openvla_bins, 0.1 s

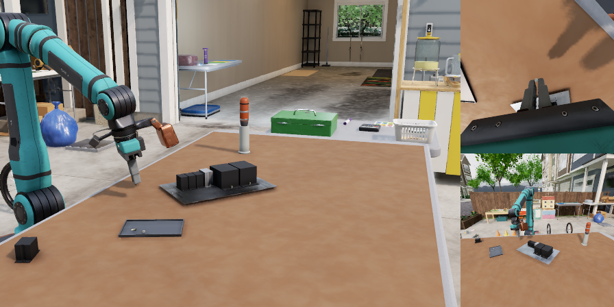R -269 71 1396, 18 93 31, -41 -22 89, 6. Camera 475, 0 -97 -25

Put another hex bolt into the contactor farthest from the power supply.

127 127 133 126 114 129 0
